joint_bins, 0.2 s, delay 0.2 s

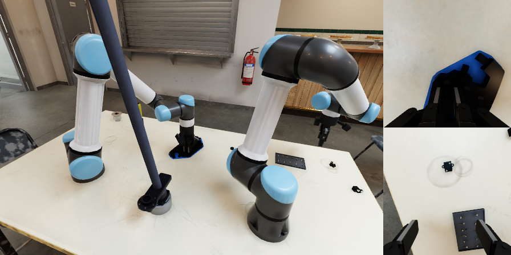R joints -39 13 109 122 90 -119, 552 -649 128, 0 1 -100, -98 18 0, 85. L joints 38 16 120 137 90 37, 364 16 47, 1 0 -100, 1 100 0, 18. Camera -506 -309 682, 83 28 -48, 33 -94 1

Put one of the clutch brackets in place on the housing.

128 128 128 128 128 128 254 128 127 128 128 128 128 99
